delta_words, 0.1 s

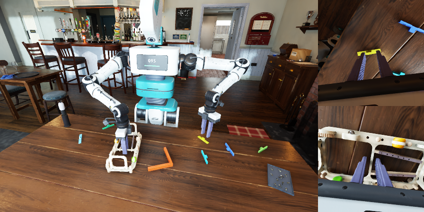R -189 619 671, 0 100 -1, 3 1 100, 26. L 303 588 788, 0 100 0, 55 0 -84, 32. Base. Camera 644, 0 45 89, 100 -1 0

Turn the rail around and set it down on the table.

R right 0 close 26 B500500500
